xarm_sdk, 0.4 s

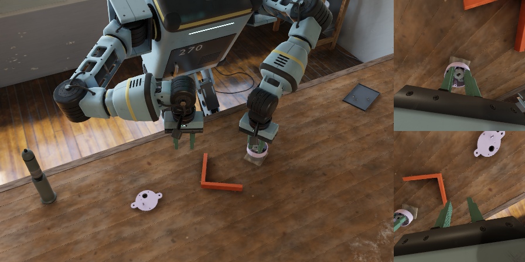R 448 -234 892, 0 0 -100, -41 -91 0, 36. L 511 -5 833, -5 7 -100, -84 -53 0, 24. Base. Camera 1139 -537 1727, -62 31 -72, 44 90 1
right.set_servo_cartesian([448.1, -234.3, 892.4, 179.7, 0.1, -24.0])
right.set_gripper_position(280)
left.set_servo_cartesian([510.6, -4.8, 832.9, 179.8, 4.7, -57.7])
left.set_gripper_position(188)
base.move(0.0, 0.0, 0.0)

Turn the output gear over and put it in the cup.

left.set_servo_cartesian([510.6, -5.1, 829.5, 179.7, 6.0, -57.9])
left.set_gripper_position(1)
base.move(0.0, -0.2, 0.0)
